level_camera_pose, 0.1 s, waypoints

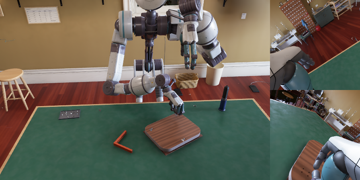R 256 960 1205, 5 100 -7, 53 -9 -84, 0, tips 24 44 133, 28 68 136, 9 56 79. L 231 456 989, 0 100 0, -2 0 100, 119, tips 21 14 152, 30 -130 154, 6 -130 154. Base. Camera 1795, -1 53 85, 100 3 0
R564740551505600493553491416000t500500500i500500500m500500500 L558614497500600500498500600119t500500500i500500500m500500500 B500500500

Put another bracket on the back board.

R567741552t501504498i501496498
